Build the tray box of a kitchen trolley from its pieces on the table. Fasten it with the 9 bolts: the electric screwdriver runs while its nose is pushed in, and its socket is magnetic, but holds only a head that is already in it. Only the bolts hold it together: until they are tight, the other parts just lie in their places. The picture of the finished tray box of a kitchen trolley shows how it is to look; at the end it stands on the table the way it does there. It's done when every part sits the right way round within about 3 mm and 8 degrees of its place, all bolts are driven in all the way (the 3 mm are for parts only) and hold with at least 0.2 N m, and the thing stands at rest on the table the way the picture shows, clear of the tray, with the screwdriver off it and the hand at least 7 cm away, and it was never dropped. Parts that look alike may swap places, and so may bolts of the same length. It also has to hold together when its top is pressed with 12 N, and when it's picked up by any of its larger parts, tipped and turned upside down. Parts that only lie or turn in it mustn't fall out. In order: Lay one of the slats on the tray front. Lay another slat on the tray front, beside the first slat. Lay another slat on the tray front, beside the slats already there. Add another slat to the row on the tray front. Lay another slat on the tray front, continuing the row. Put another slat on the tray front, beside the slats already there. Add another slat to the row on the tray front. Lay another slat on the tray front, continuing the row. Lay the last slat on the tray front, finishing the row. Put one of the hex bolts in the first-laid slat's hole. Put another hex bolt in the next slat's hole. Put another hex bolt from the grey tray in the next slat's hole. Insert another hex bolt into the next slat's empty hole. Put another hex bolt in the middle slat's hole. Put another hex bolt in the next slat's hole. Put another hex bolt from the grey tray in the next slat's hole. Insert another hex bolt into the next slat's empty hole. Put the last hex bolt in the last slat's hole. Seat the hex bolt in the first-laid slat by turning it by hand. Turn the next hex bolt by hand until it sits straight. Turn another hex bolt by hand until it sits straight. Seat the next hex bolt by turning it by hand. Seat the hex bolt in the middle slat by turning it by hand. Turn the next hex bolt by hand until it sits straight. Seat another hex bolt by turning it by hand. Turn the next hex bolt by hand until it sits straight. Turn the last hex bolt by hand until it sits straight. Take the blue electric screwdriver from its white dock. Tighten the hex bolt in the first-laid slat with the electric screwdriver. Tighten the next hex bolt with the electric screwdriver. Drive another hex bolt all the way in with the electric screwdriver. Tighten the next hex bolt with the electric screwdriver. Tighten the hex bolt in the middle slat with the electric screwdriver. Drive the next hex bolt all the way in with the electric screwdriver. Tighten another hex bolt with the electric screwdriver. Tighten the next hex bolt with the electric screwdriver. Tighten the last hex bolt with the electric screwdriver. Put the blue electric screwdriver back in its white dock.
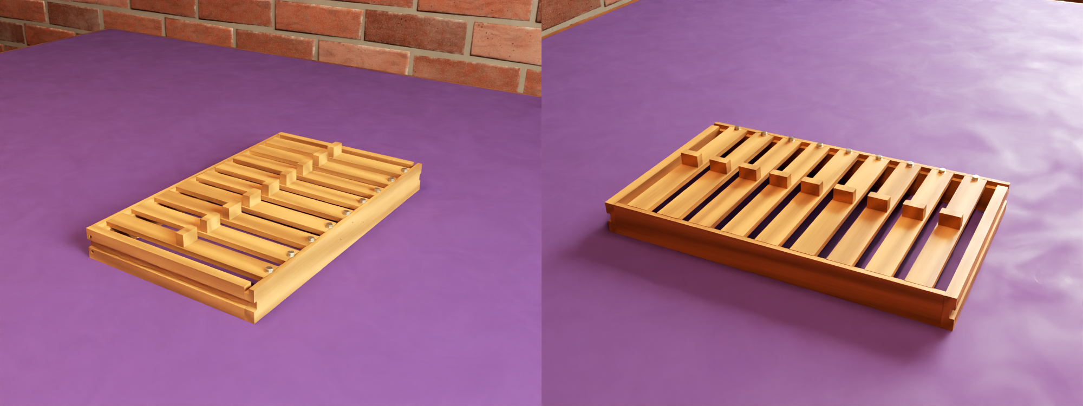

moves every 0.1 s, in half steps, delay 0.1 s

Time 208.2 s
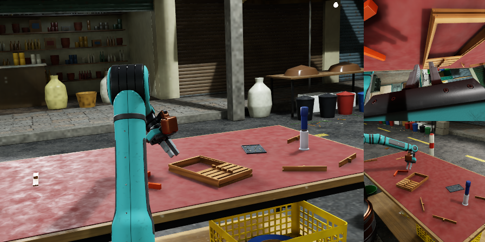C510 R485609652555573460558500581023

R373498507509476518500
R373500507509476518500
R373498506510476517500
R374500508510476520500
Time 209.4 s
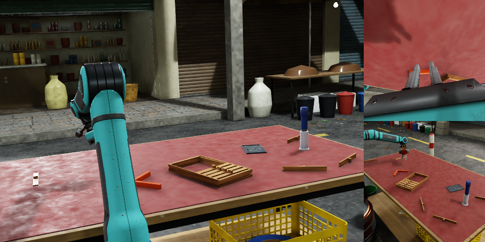C510 R417610657538592494517500599023

R374504509501476520500
R374506508500476522500
R374510509501478520500
R374512509500478520500
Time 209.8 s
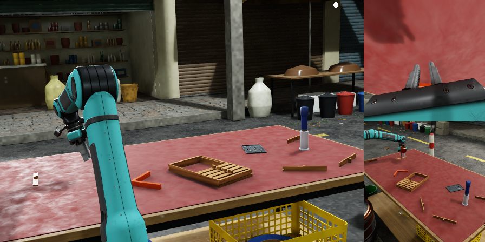C510 R394611659528596499502500600023

R374514508500476520500
R376518506499476520500
R377522507498476520500
R378524507497478520500
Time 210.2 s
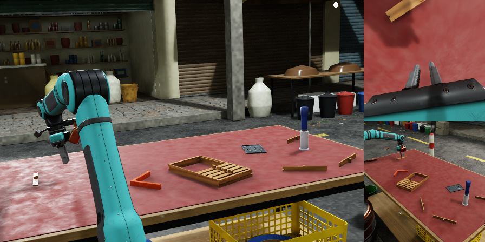C510 R372614660516599502488500599023

R381530509495478519500
R391532507496480518500
R404534506496482516500
R431532504497486512500
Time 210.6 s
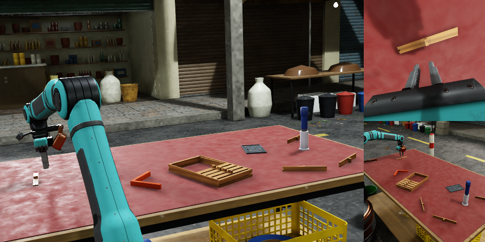C510 R350619662505600501474500597023

R461530505498492508500
R487522502
R498512499
hold
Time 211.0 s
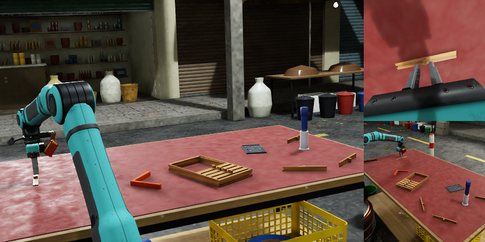C510 R341625662500600500468500595023

hold
hold
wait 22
R498498499
R494500500
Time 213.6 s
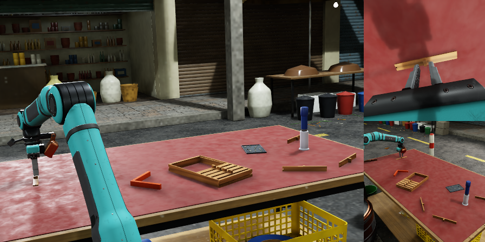C510 R341625662500600500468500595023

R494506500
R498512499
R501516498
R501514498
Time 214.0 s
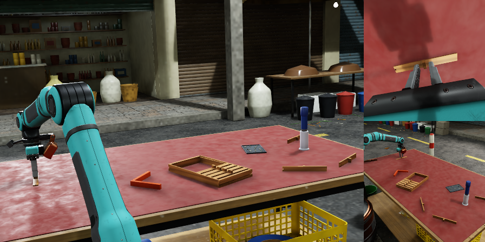C510 R340627663500600500468500595023

R501510498
hold
hold
R503498499500500500476
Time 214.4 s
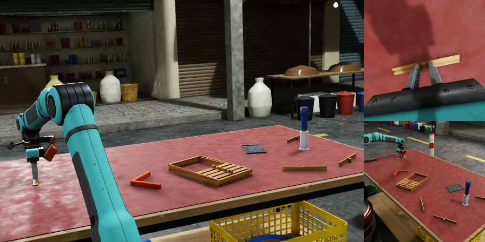C510 R340629662500600500468500595023

hold
hold
R500498500
hold
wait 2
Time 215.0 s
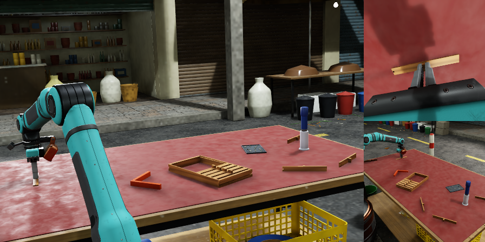C510 R340629663500600500468500595006

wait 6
R503490499
R505474497
R524462498500494500500
R553456495500484500500
R584464495500474500500
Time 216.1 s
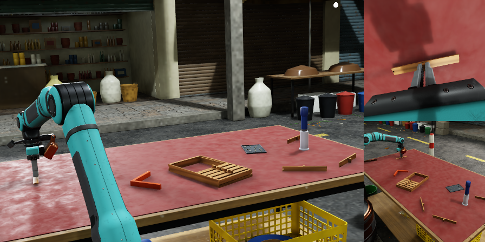C510 R340627663500600500468500595006

R609476494502468501500
R623486497500464500500
R630490495500462500500
R632490495500460500500
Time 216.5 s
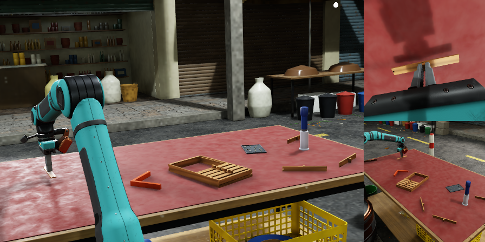C510 R358622662499600500451499587006

R631492493500460500500
R633492492501460498500
R631490494501460498500
R631490494501460499500
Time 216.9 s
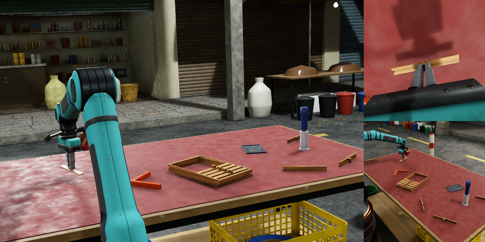C510 R382621661498600500431499572006

R629490493500460500500
R629492491500460500500
R628492491500460500500
R630492491502460499500
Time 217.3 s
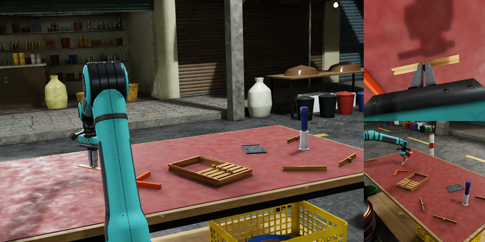C510 R405619660498600500415498552006

R629492491502462499500
R630492492500462500500
R629490490500460500500
R629490489500460500500
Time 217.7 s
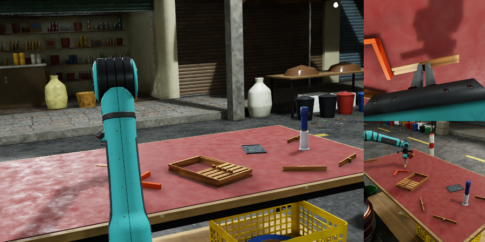C510 R428619659497600500405497530006

R630492491500460498500
R628492491500460498500
R630492493500460500500
R630492493500460500500
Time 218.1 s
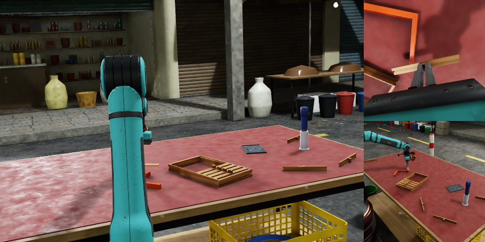C510 R452618658497600499400497505006

R632492494500460500500
R631492494500460498500
R630492492500460500500
R630492492500462500500
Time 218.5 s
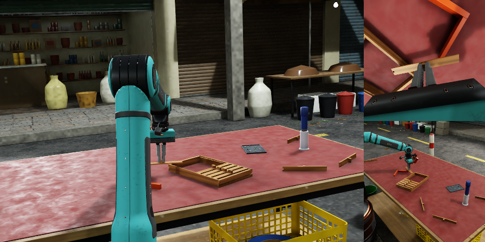C510 R476617657496600498402496480006

R631492492500462500500
R630490491499462497500
R627492491499460497500
R619496493499464497500
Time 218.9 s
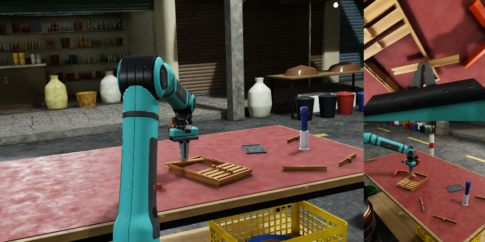C510 R499616656496600498410495457006

R607504493500468500500
R580514494500476500500
R545524495501486498500
R517524498500494497500
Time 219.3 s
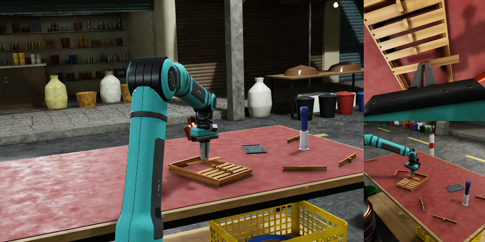C510 R519617655496600497421495439006

hold
hold
hold
hold
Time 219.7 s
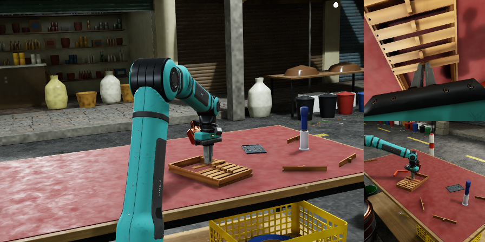C510 R521620655498600497422496437006

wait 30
R498500499502500501500
R497502497
R497506497503500500500
R497506497
R500504500
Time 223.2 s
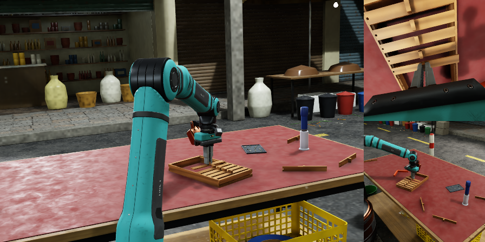C510 R521621655497600497422496437006

R503502503
R504502501501500498500
R503502500503500497500
R500502497504500495500
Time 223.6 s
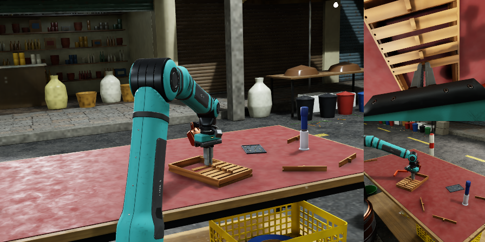C510 R521622656498600498422497437006

R498502499
R498500499503500497500
hold
R500498497
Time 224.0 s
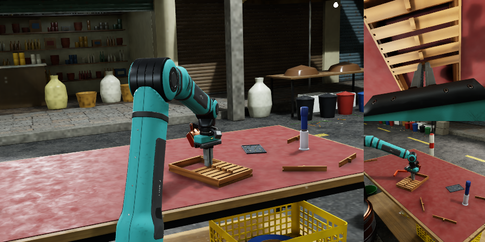C510 R521623656500600500422500437006

hold
hold
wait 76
R498498499500500500515
R498498499500500500513
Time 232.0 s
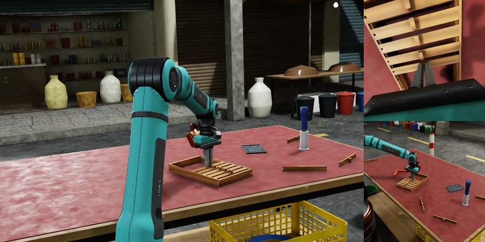C510 R521623656500600500422500437006

hold
R500496497
hold
R497484495
R492470494500502500500
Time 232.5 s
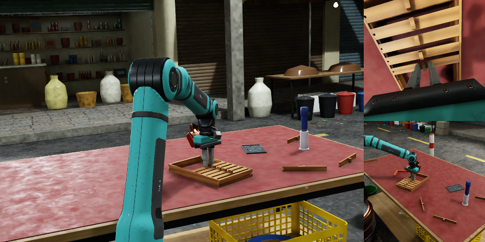C510 R521623656500600500422500437019

R474456484498508499500
R450450473497518497504
R424450458494526495500
R406450449492532494500
